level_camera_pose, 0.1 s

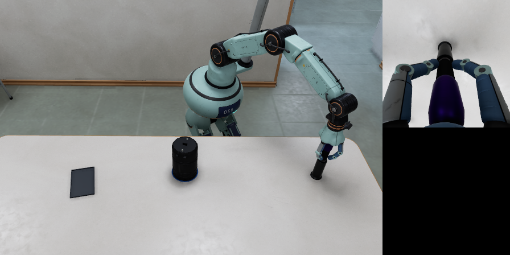R 551 977 941, 2 100 -1, 1 -1 -100, 27, tips 0 -24 146, 17 10 147, -18 11 147. Base. Camera 1109, 1 66 75, 100 -1 0
R638744485502600499501499400027t500500500i500500500m500500500 B500500500

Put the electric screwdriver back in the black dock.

R638737485502600499501499400026m501499499
